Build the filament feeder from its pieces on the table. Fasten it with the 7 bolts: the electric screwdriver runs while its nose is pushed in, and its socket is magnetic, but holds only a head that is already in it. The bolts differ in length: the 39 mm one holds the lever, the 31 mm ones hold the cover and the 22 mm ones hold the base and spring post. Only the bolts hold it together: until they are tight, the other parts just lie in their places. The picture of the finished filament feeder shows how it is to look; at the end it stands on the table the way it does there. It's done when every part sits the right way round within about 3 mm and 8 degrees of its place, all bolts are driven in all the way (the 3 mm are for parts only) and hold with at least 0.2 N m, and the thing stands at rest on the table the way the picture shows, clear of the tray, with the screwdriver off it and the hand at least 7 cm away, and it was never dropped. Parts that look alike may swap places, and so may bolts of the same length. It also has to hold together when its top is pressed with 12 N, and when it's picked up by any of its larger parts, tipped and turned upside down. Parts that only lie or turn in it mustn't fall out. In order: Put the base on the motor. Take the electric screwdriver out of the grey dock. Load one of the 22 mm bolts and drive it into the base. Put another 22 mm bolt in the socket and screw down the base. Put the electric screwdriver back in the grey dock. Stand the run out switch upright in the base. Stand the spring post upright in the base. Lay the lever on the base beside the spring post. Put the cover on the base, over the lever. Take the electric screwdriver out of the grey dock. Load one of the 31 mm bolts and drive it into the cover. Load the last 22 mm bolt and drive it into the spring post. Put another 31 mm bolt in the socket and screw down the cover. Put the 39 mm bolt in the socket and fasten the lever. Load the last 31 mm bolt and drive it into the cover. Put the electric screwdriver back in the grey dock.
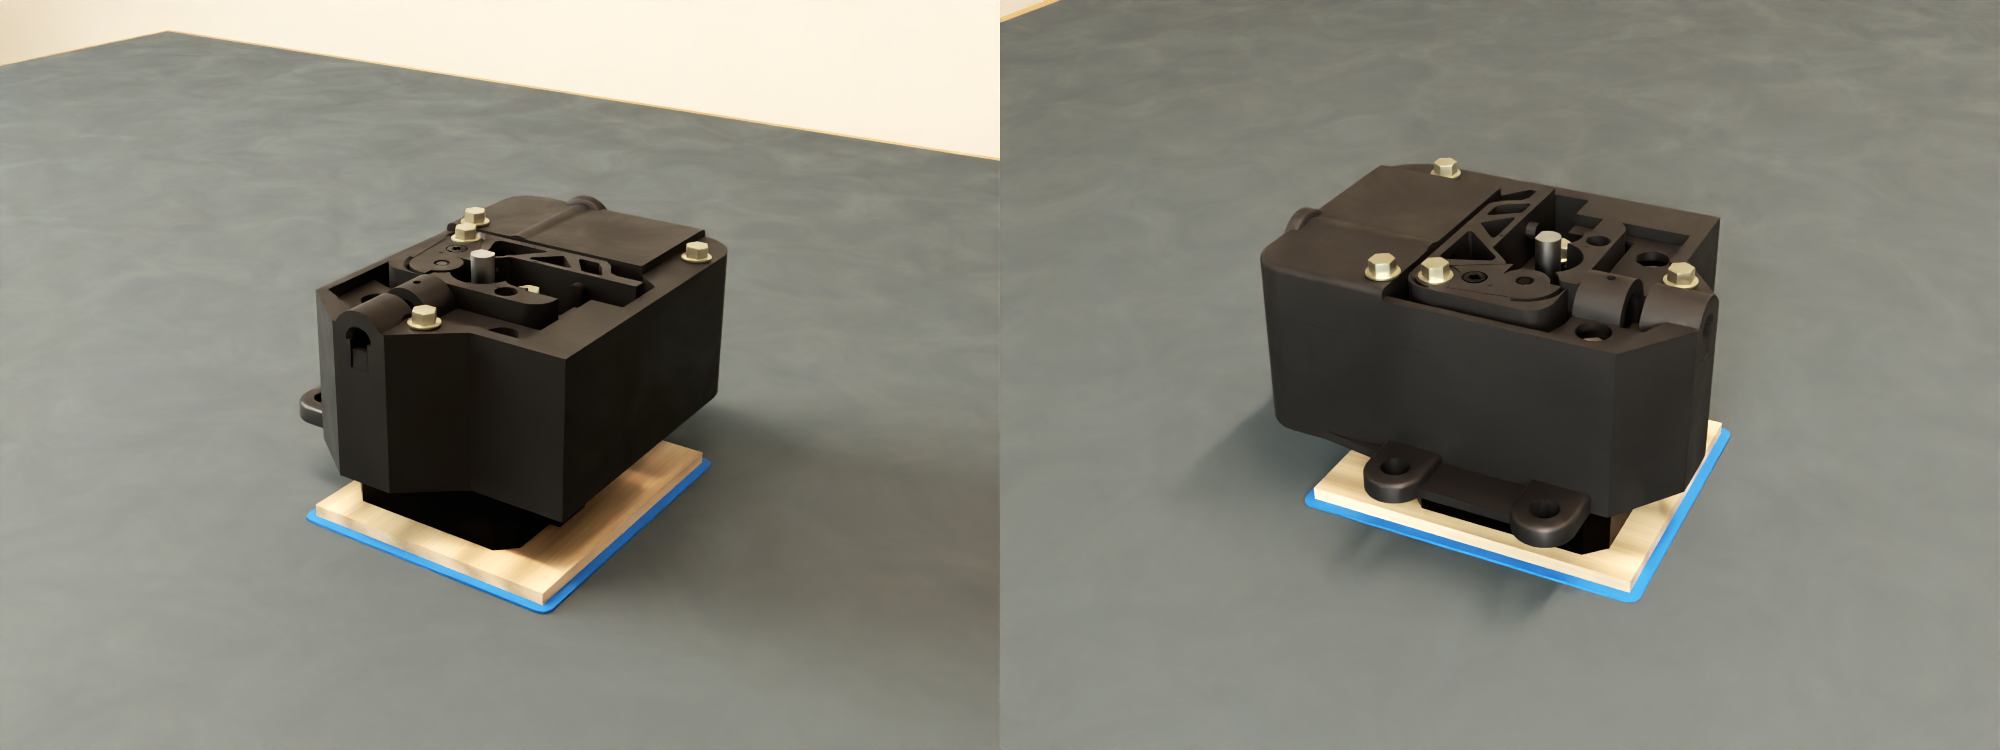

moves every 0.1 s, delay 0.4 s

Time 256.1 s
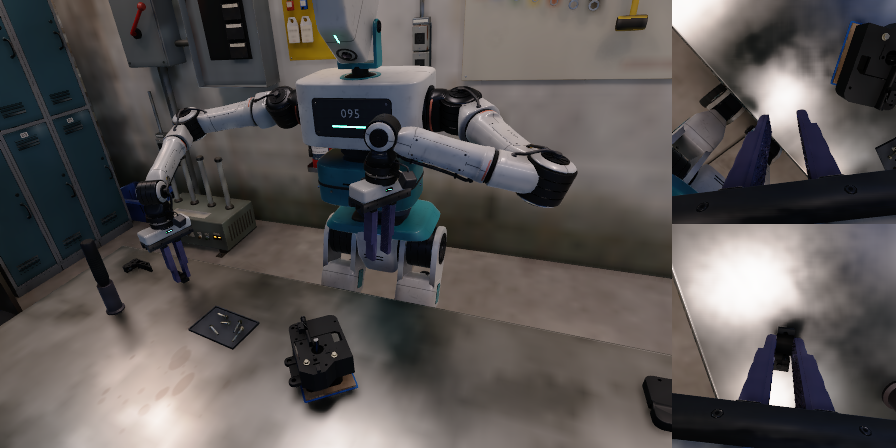C529 R375670494504600499431502428019e383581565 L510628441490599499421491439031e586584423

R529477478497509486500 L455482485500496516500
R532477476496509485500 L456491486500496516500
R535476474496509485500 L462500490500496515500
R537475473497509485500 L471506494500497513500
R538476472497508486500 L481507497499498509500
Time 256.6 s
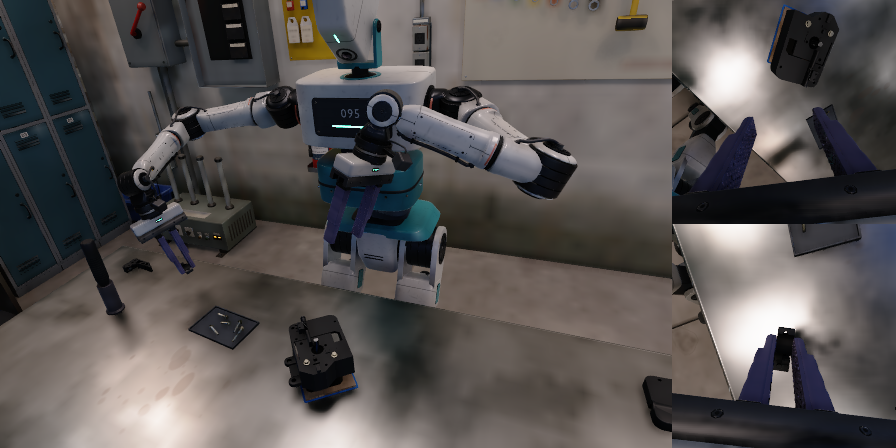C529 R385659488529595492422519440019e382580565 L491612433462592496432469433068e584580422

R539477471496508487500 L490505499499499505500
R538479470496508487500 L496503500
R538480470496508487500 L499501500500500501500
R537481470497508487500
R537481470497508487500
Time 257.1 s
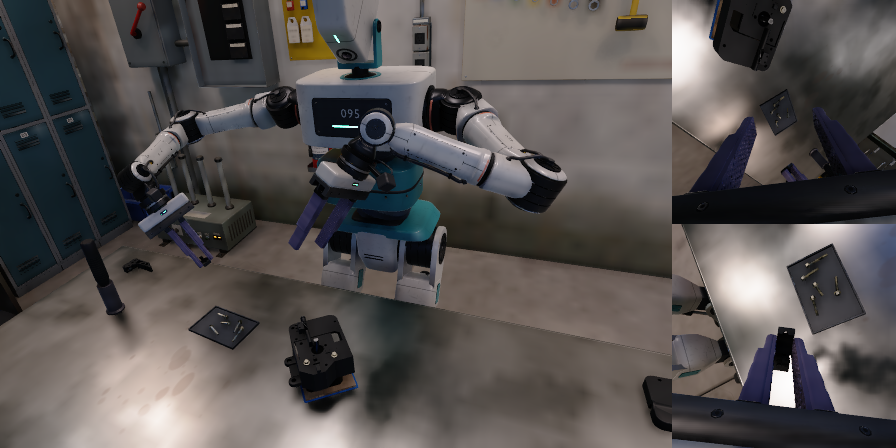C529 R405646473551583480421537451019e382582561 L475612429443582493444455430068e581586423

R537481471496508487500
R538481471496508487500
R539483471497508487500
R539484470496508487500
R538484470496509486500
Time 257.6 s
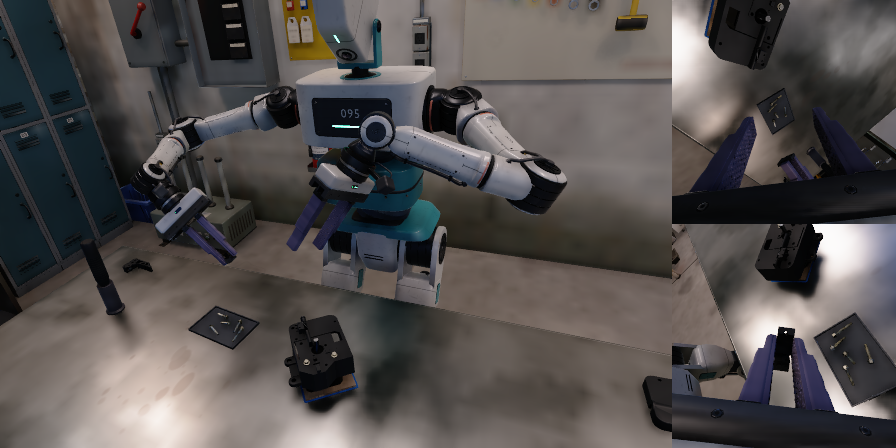C529 R425636459565569468425552460019e382585555 L474613429442581493445454430068e581587423

R537485470496510485500
R535487471496509485500e502511485
R532490473496509486500e502508484
R528491475496510486500e503508486
R524492478496510486500e504509489
